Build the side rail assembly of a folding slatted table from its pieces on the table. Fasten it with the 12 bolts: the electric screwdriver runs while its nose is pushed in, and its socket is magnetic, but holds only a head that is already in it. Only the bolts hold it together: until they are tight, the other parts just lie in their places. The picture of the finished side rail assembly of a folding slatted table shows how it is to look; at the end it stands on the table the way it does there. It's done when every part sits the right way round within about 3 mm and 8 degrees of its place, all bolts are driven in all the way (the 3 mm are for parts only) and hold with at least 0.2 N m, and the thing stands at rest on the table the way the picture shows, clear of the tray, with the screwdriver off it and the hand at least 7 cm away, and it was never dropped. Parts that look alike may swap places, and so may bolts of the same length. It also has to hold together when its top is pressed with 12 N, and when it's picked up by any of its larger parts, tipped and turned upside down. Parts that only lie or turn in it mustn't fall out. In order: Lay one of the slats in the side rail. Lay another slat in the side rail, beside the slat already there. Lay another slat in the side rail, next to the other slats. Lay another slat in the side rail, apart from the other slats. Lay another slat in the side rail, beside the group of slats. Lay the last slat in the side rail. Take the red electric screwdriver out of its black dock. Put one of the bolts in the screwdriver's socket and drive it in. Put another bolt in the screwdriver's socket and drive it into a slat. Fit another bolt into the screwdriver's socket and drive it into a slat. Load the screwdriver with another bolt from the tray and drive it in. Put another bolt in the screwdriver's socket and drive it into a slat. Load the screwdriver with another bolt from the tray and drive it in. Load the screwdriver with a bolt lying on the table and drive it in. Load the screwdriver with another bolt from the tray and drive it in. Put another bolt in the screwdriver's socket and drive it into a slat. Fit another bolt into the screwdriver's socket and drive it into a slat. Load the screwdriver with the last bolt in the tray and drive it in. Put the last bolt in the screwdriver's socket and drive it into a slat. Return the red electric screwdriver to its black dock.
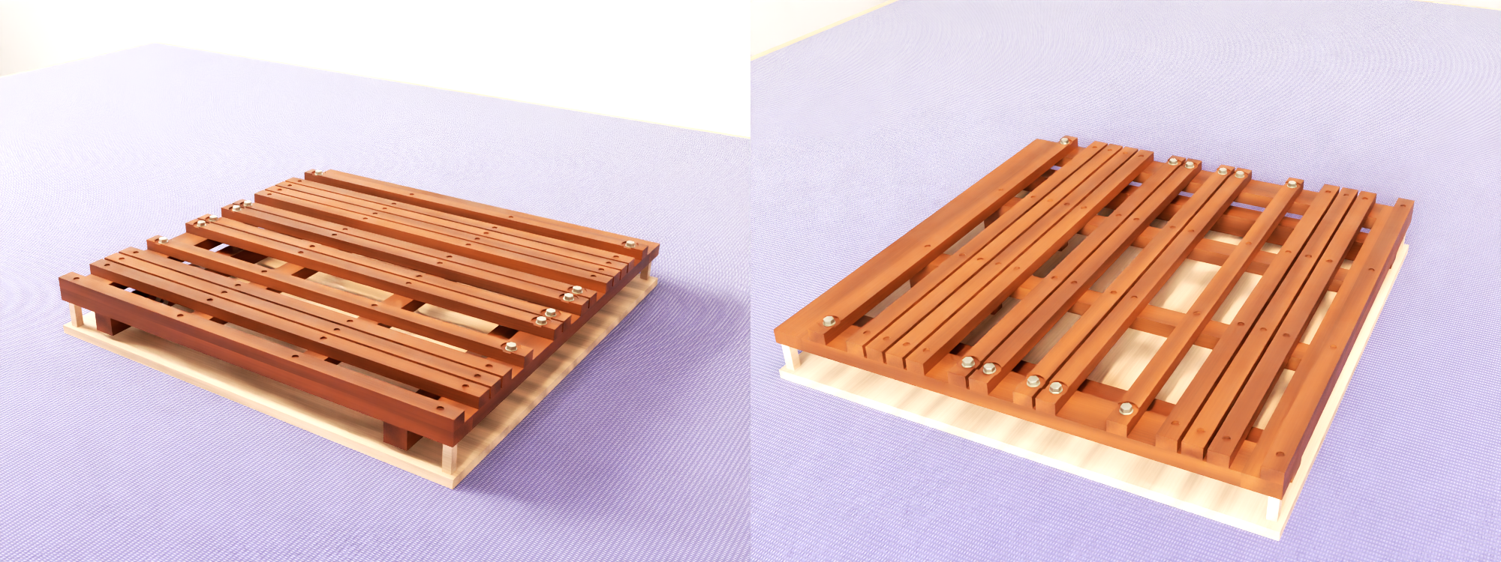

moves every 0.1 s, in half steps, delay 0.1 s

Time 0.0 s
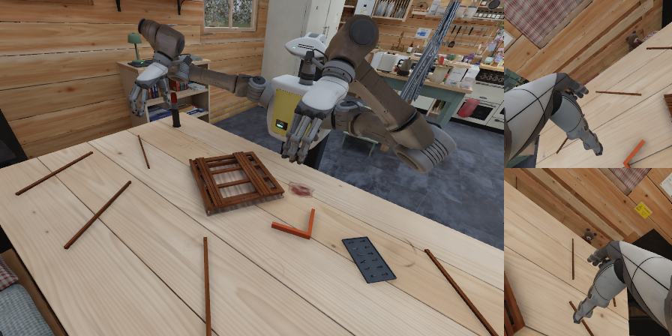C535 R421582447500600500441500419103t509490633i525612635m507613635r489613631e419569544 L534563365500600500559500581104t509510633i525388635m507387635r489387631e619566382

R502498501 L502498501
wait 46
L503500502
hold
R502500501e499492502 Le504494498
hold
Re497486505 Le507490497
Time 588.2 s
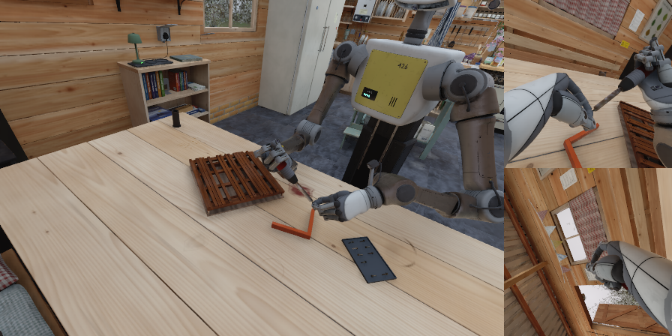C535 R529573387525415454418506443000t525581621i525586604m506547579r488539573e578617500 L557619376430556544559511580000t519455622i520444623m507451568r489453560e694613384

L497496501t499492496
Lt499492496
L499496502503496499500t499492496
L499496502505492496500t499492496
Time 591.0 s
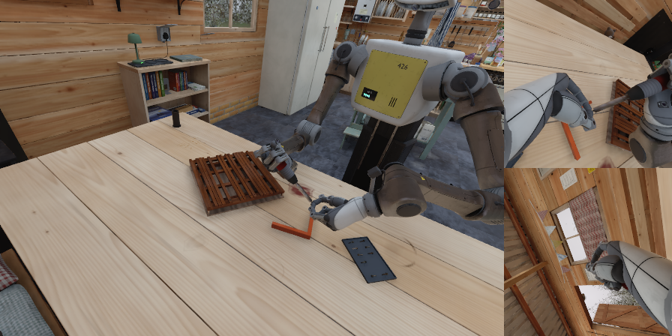C535 R529573387525415454418506443000t525581621i525586604m506547579r488539573e578617500 L557619377456541580564452560000t519455622i520444623m507451568r489453560e684596366

L498498499511514493500t499492496
L500498500511512493500t498492496
L499498502513512494500t498492496
L499500502512512496500t498492496
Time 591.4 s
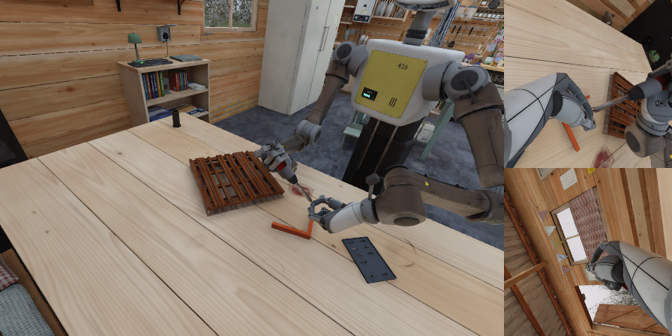C535 R529573387525415454418506443000t525581621i525586604m506547579r488539573e579617500 L557619377465535587566443549000t519455622i520444623m507451568r489453560e679593364

L497500501512512496500t498492496
L499500502513512494500t498492496
Ri500493498 L499500502513512494500t498492496
L499500502513512494500t498492496e465488496
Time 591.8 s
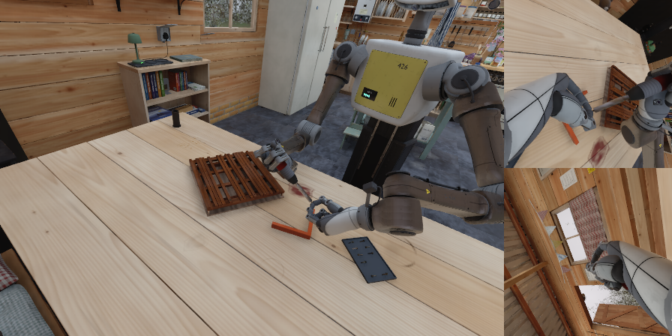C535 R529573387525415454418506443000t525581621i525586604m506547579r488539573e579617500 L557619377475527593568437537000t519455622i520444623m507451568r489453560e674592363

L499498502511512493500t498492496
L499498502510512494500t498491496
L499498502512514496500t498491496
L499498502513514494500t498492496
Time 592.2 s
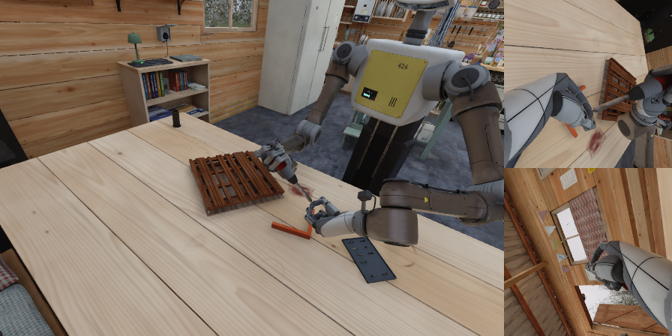C535 R529573387525415454418506443000t525581621i525586604m506546579r488539573e579617500 L557619377483520596568432526000t519455622i520444623m507451568r489453560e669590362

L499498502513512494500t498492496
L499498502510510494500t498492496
L501498503505506499500t498492496
Lt498491496
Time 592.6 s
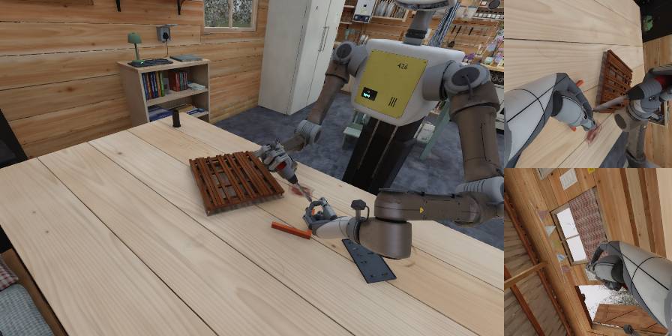C535 R529573387525415454418506443000t525581621i525586604m506547579r488539573e579617500 L557619377492511599567427513000t519455622i520444623m507451568r489453560e662589363

Lt498491496
L501496503t498492496
Lt498492496
Lt498491496
Lt498492497i501505498
Lt498494497i501504499
L502498504t498495498i500503499
Lt498496498i500502499r500501500
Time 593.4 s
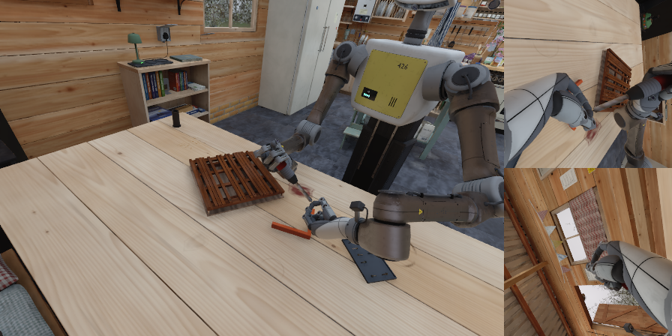C535 R529573387525415454418506443000t525581621i525586604m506547579r488539573e578617500 L557619377493510599567427512000t519455623i520444623m507451568r489453560e662589363

L505500503t498497498m500501501r500501501
L506500501t499497498i500501499m500501502r500501502
L507502500t499497498m500501503r500501503
L507504500t499497499m500500503
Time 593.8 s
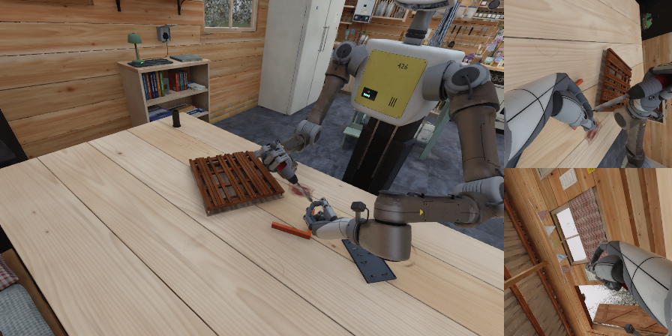C535 R529573387525415454418507443000t525581621i525586604m506546579r488539573e579617500 L558620377493510599567427512000t519455622i520444623m507452570r489454562e662589363

L507504500t499498499m500500503r500501502
L509504501
L510506499r500500502
L509504501m500500501
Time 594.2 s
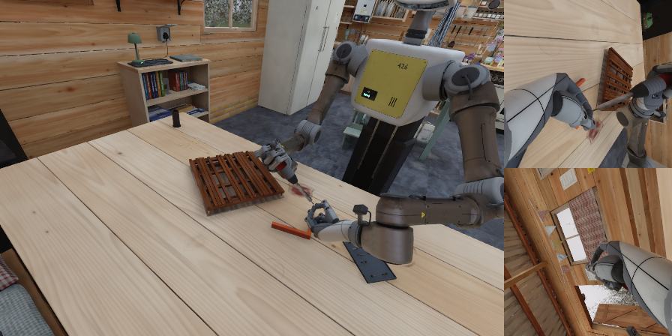C535 R529573387525415454418507443000t525581621i525586604m506546579r488539572e579617500 L560621376493510599567427512000t519455622i520444623m507452573r489455564e663590363

L503500502r500500501
Lm500500501
hold
hold
Lm499500501
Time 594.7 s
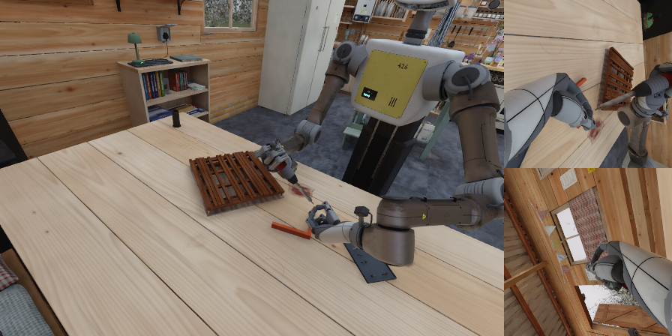C535 R529573387525415454418506443000t525581621i525586604m506546579r488539572e578617500 L560622376493510599567427512000t519455622i520444623m507453573r489455566e664590363

hold
Li500501500m500500501
hold
hold
hold
Lr500500501
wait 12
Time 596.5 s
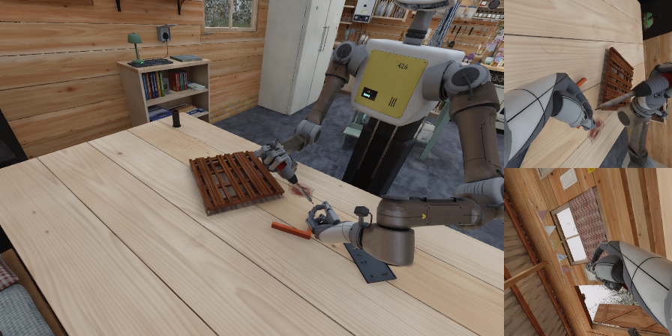C535 R529573387525415454418506443000t525581621i525586604m506546579r488539572e578617500 L560622376493510599567427512000t519455622i520444623m507453574r489455567e664590363

hold
hold
hold
hold
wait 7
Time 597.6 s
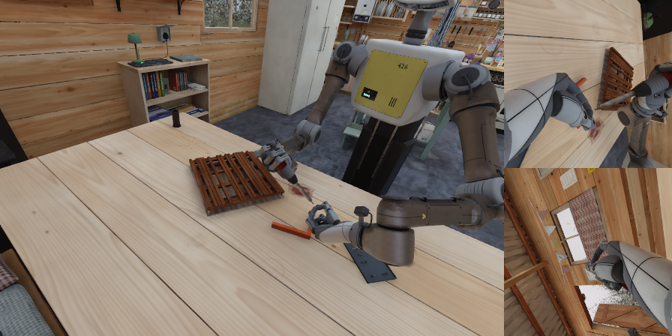C535 R529573387525415454418506443000t525581621i525586604m506546579r488539572e578617500 L560622376493510599567427512000t519455622i520444623m507453574r489455567e664590363

hold
hold
hold
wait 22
R497492505
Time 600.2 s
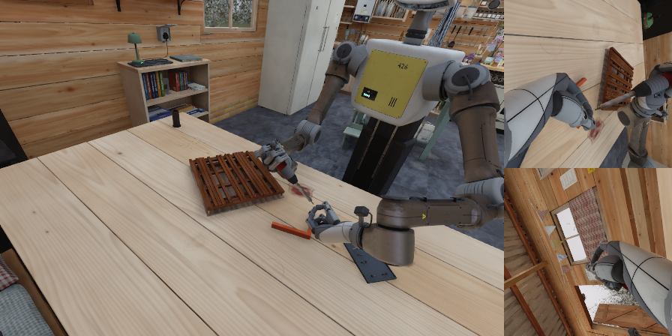C535 R529573387525415454418506443000t525581621i525586604m506546579r488539572e578617500 L560622376493510599567427512000t519455622i520444623m507453574r489455567e664590363

R488484509
R479478511502500504500 L496500502
R473476510508498510500 L486502501496500500500
R476478502514498515500 L473506498488500504500
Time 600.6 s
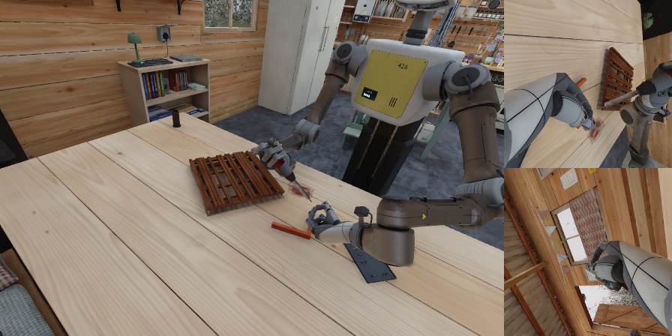C535 R526571388527416453418506443000t525581621i525586604m506546579r488539572e573616502 L560622376493510599567427512000t519455622i520444623m507453574r489455567e662590363

R479486492518498517500e451476508 L465508496479502508500
R484490484518498520500e458476500 L464508495469502512500
R488494481520498521500e459474499 L463506496467500513500
R491496480522498522500 L463506496464500513500
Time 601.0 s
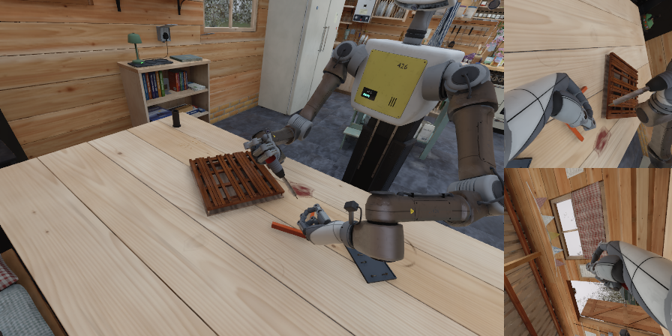C535 R522569385538427444418501442000t525581621i525586604m506546579r488539572e564611504 L552625374493527596572434523000t519455622i520444623m507453574r489455567e657589364

R492502481522498522500e458468500 L464506497464500513500
R491508483522498522500 L463508499464500513500
R494512487520498521500 L466508498464500513500
R494518494520498521500 L466508498464500513500
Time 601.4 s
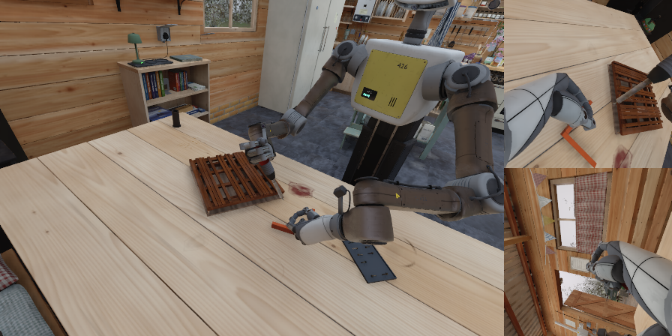C535 R521571381549441436419497441000t525581621i525586604m506546579r488539573e558607504 L545628372491546588577447536000t519455622i520444623m507453574r489455567e655588364

R498520496522498522500 L465508500464500513500
R498520499522498522500 L465506500464500513500
R497518501522498522500 L465508500464500513500
R499522502522498522500 L465510500464500513500
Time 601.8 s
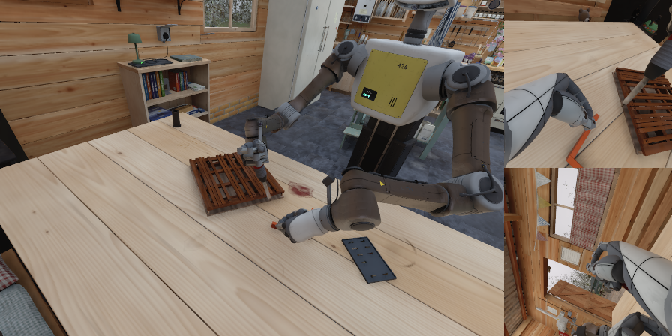C535 R520577379559461429421493439000t525581621i525586604m506546579r488539573e547600509 L536631370486569571582468548000t519455622i520444623m507453574r489455567e651588365

R499520502521498524500 L465510500466502514500
R499522502521498524500 L467510501466502514500
R499520502522498522500 L467510501464500513500
R501522503522498522500 L467510501463500515500
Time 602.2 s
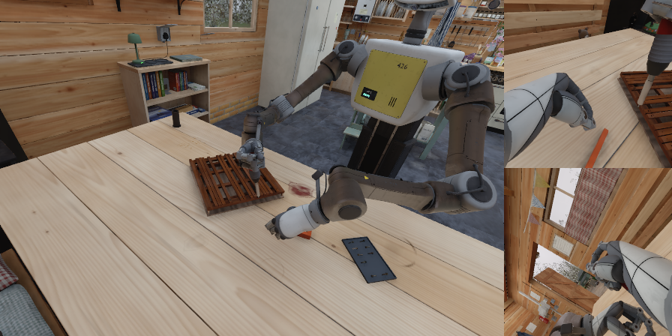C535 R520583378564482426424489436000t525581621i525586604m506546579r488539573e540593512 L528634368480583552585488552000t519455622i520444623m507453574r489455567e648591368

R501520503521498524500 L466512503465500516500
R502526501520496521500e469456500 L465512500466500514500
R500530500518498517500 L464514502466500514500
R501530503513498513500 L468512499469500512500
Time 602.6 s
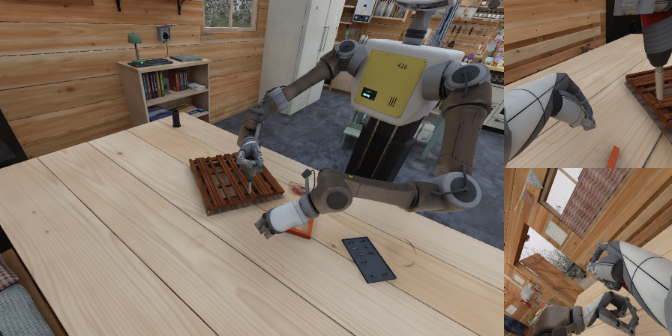C535 R520590378567502426427487433000t525581621i525586604m506546579r488539573e534585514 L519637366471591530585510552000t519455622i520444623m507453574r489455567e644595374

R501522503 L477510500481500508500
R503512502502500504500 L486506501491500504500
R503506502 L491504499493500503500
R502502501 L493500500
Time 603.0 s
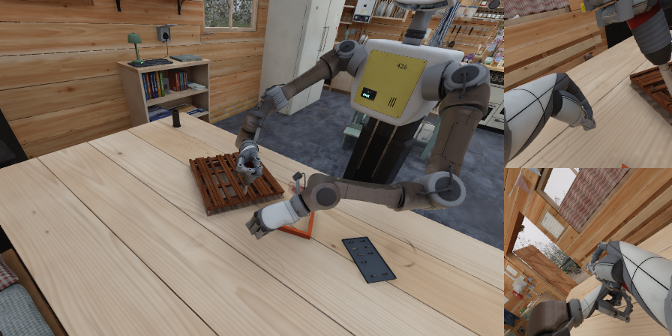C535 R520595378567507426427487432000t525581621i525586604m506547579r488539573e534586514 L514639365467593519585520549000t519455622i520444623m507453574r489455567e641597377

R501502503 L495500501
hold
R503498502501500503500 L500498500
R503498502
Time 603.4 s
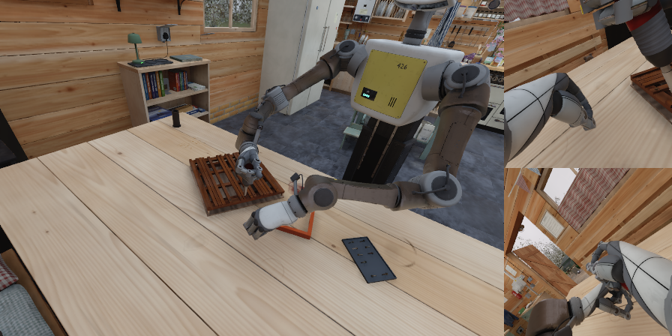C535 R519596378567507426427487433000t525581621i525586604m506547579r488539573e535586513 L513639365467593518585521549000t519455622i520444623m507453574r489455567e640597378

R503498502502500501500
hold
hold
hold
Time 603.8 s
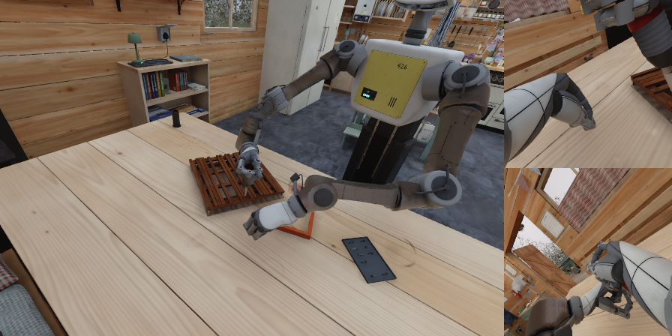C535 R520596378567508426427487432000t525581621i525586604m506547579r488539573e535586513 L513639365467593518585521549000t519455622i520444623m507453574r489455567e640597378

hold
hold
L501498503
hold
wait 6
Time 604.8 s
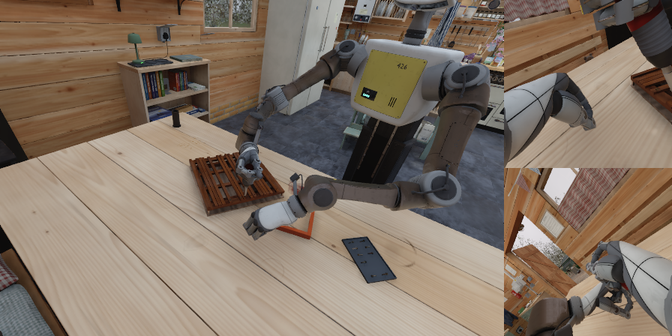C535 R520596378567508426427487432000t525581621i525586604m506547579r488539573e535586513 L513639365467593518585521549000t519455622i520444623m507453574r489455567e640597378

hold
hold
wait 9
R502498501
R502500501
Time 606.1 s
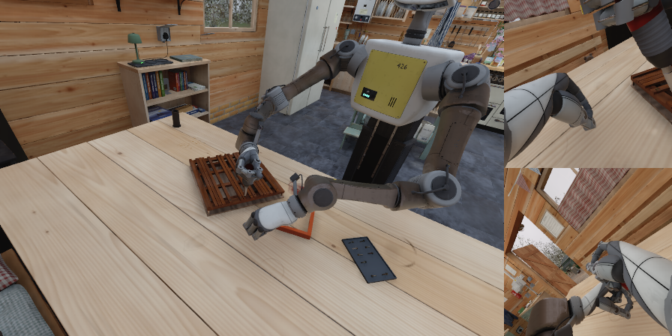C535 R520596378567508426427487432000t525581621i525586604m506547579r488539573e535586513 L513639365467593518585521549000t519455622i520444623m507453574r489455567e640597378

R503502502
R503502502
R503502502
hold
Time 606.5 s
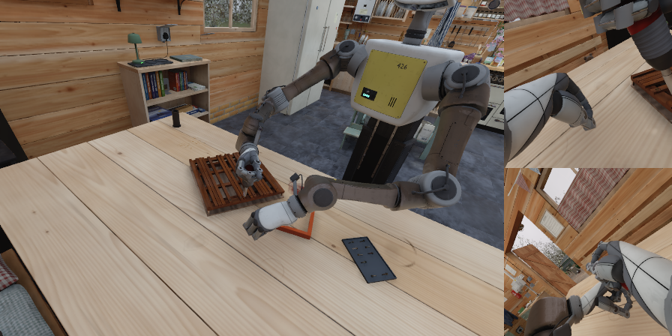C535 R520597378567508426427487432000t525581621i525586604m506547579r488539573e535587513 L513639365467593518585521549000t519455622i520444623m507453574r489455567e640597378

R502500504
hold
hold
R502498504
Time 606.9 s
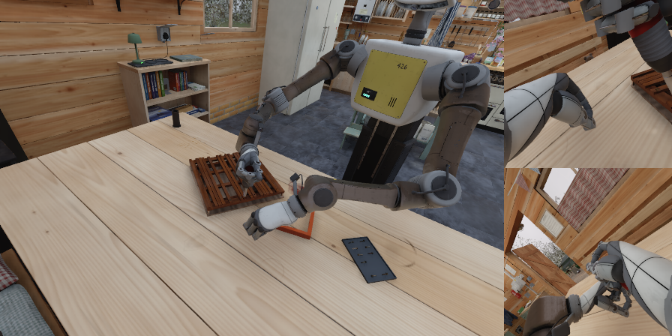C535 R520598378567508426427487432000t525581621i525586604m506546579r488539573e536588513 L513639365467593518585521549000t519455622i520444623m507453574r489455567e640597378

R501498505
R502494508497500501500
R502490515493500500500
R503484525486500501500
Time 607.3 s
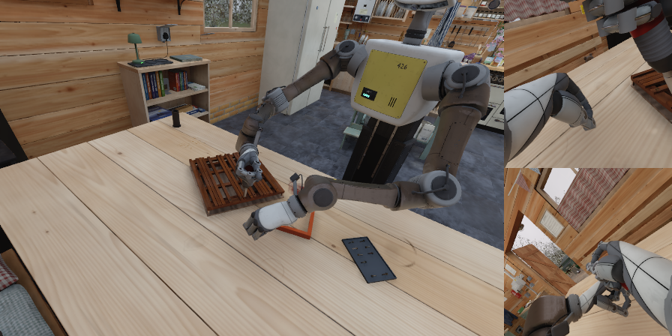C535 R520598379567507426427486433000t525581621i525586604m506547579r488539573e536588514 L513639365467593518585521549000t519455622i520444623m507453574r489455567e640597378

R502480536478500501500
R499480544475500499500e539550509
R500482547475500499500
R501484545474500501500
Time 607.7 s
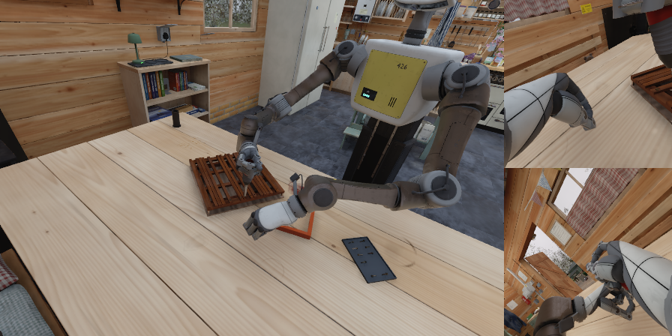C535 R519594386567495426427476436000t525581621i525586604m506546579r488539573e544600518 L513639365467593518585521549000t519455622i520444623m507453574r489455567e640597378

R502488543475500499500m500500496
R501490540478498498500
R501492538479498499500
R501496529486500501500
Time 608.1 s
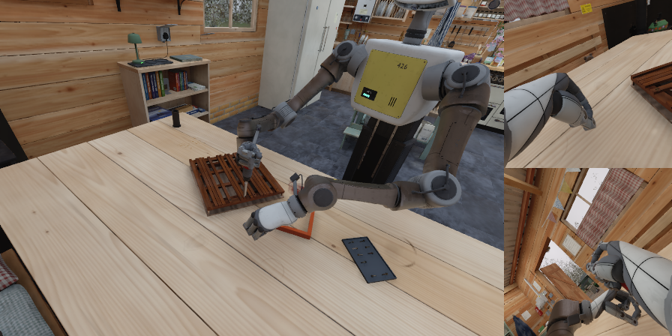C535 R519591395567482428427465441000t525581621i525586604m506546578r488539573e551608519 L513639365467593518585521549000t519455622i520444623m507453574r489455567e640597378

R501498517491500499500
hold
hold
R503496502
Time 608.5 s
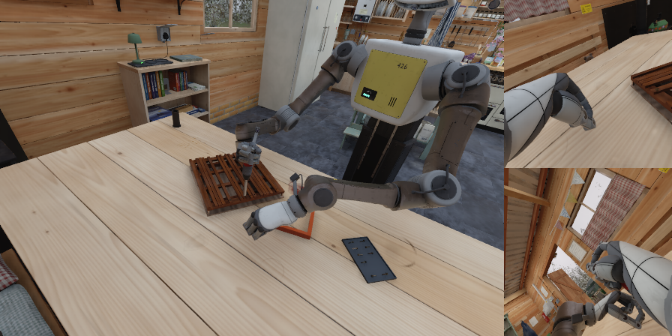C535 R519591398567477429427462443000t525581621i525586604m506546578r488539573e553609518 L513639365467593518585521549000t519455622i520444623m507453574r489455567e640597378

hold
hold
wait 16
R503498502
R503502502
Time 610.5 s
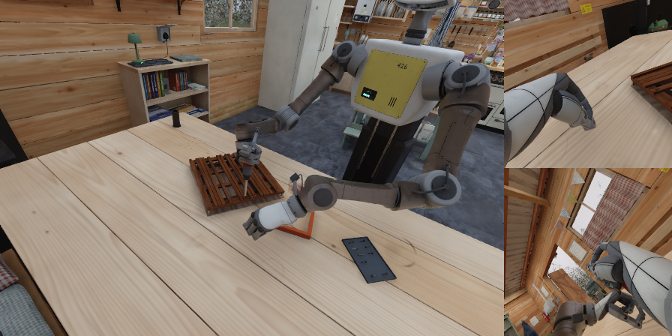C535 R519591398567478429427462443000t525581621i525586604m506546578r488539573e553609519 L513639365467593518585521549000t519455622i520444623m507453574r489455567e640597378

R502506501
R502508501
R501508503
R501510503
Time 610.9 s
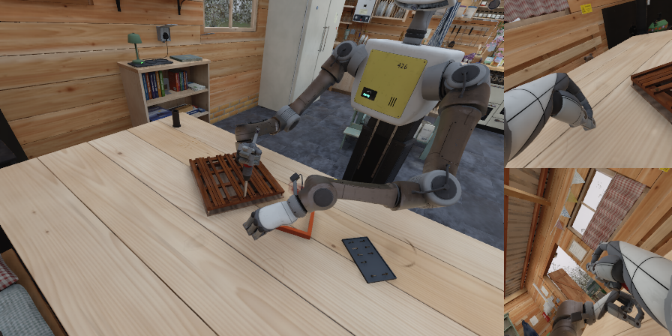C535 R519593398567478429427462443000t525581621i525586604m506546578r488539573e554609518 L513639365467593518585521549000t519455622i520444623m507453574r489455567e640597378

hold
R501506503
hold
hold
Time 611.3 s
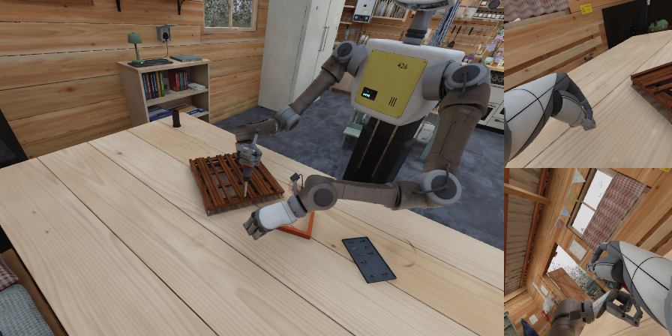C535 R520593398567479429428462443000t525581621i525586604m506546578r488539573e554609518 L513639365467593518585521549000t519455622i520444623m507453574r489455567e639597378

hold
Re527514474
R500506504 L502498501
hold
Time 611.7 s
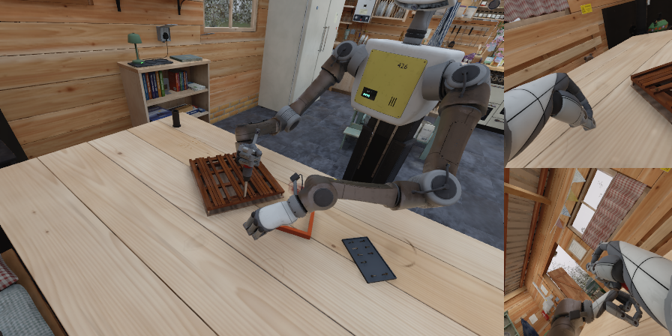C535 R519593398568479429428461443000t525581621i525586604m506546578r488539573e556610516 L513639365467593518585521549000t519455622i520444623m507453574r489455567e639597378

hold
R499506502
R499508502
R501506503
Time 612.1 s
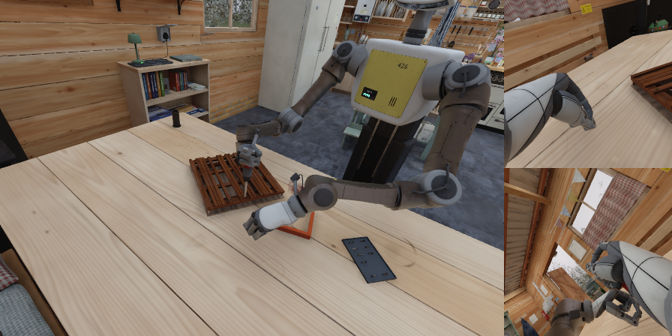C535 R519594398567479429428462443000t525581621i525586604m506546578r488539573e557611515 L513639365467593518585521549000t519455622i520444623m507453574r489455567e640597378

hold
R500506504
hold
R500508504
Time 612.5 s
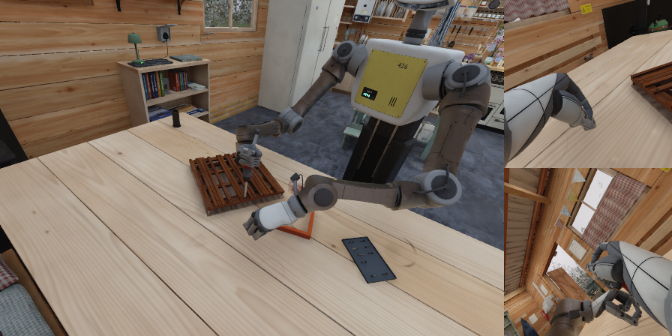C535 R519594398567479429428461443000t525581621i525586604m506546578r488539573e557611515 L513639365467593518585521549000t519455622i520444623m507453574r489455567e640597378

hold
hold
hold
hold
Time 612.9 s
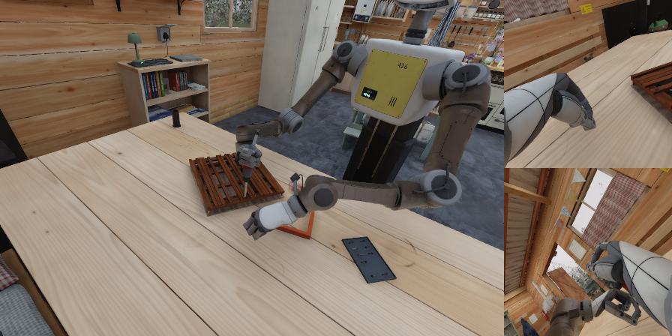C535 R519594398567479429428461443000t525581621i525586604m506546578r488539573e557611515 L513639365467593518585521549000t519455622i520444623m507453574r489455567e640597378

hold
R501506503
hold
hold
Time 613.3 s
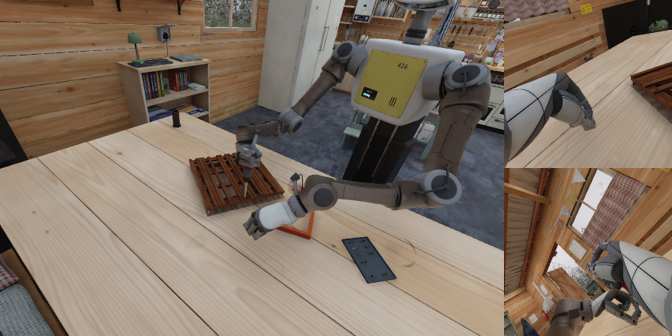C535 R520594398567479429428461443000t525581621i525586604m506546578r488539573e557611515 L513639365467593518585521549000t519455622i520444623m507453574r489455567e640597378

hold
hold
hold
R501506503
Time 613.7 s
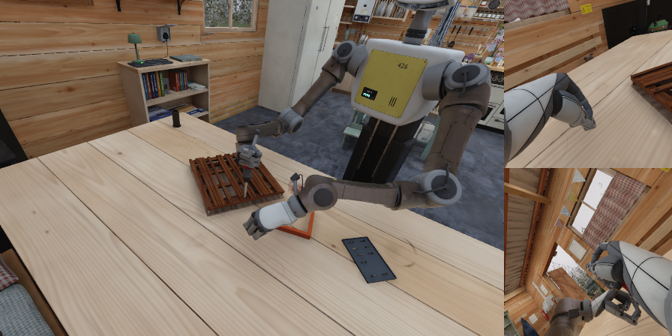C535 R520594398567479429428461443000t525581621i525586604m506546578r488539573e557611515 L513639365467593518585521549000t519455622i520444623m507453574r489455567e640597378

hold
hold
R498506503
hold
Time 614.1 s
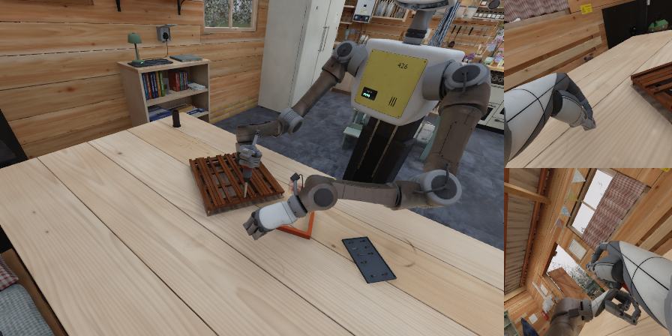C535 R520594398567479429428461443000t525581621i525586604m506546578r488539573e557611515 L513639365467593518585521549000t519455622i520444623m507453574r489455567e640597378

R501506503
hold
hold
R500508504
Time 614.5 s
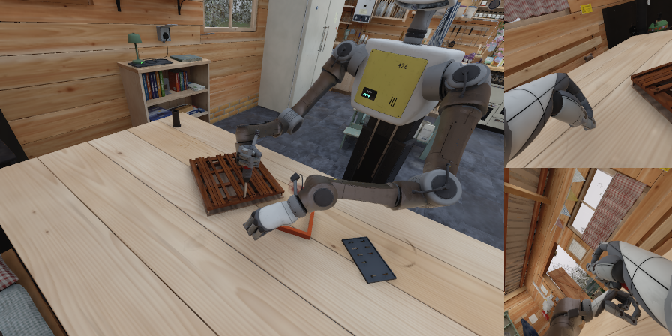C535 R519595398567479429428462443000t525581621i525586604m506546578r488539573e557611515 L513639365467593518585521549000t519455622i520444623m507453574r489455567e640597378

hold
hold
hold
hold
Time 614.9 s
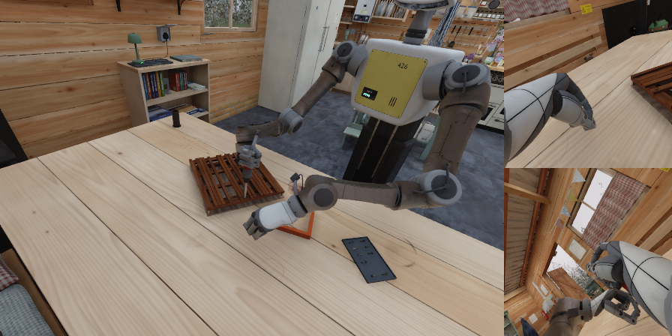C535 R519595398567479429428461443000t525581621i525586604m506546578r488539573e558611515 L513639365467593518585521549000t519455622i520444623m507453574r489455567e640597378

hold
hold
hold
hold
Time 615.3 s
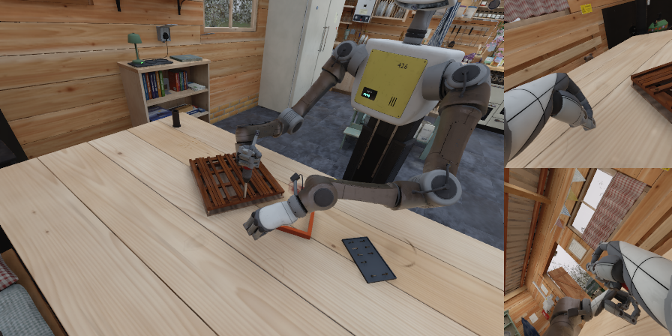C535 R519595398568479429428461442000t525581621i525586604m506546578r488538572e557611515 L513639365467593518585521549000t519455622i520444623m507453574r489455567e640597378

R501506503
hold
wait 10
L513500498500502500500
L532500493498504499500
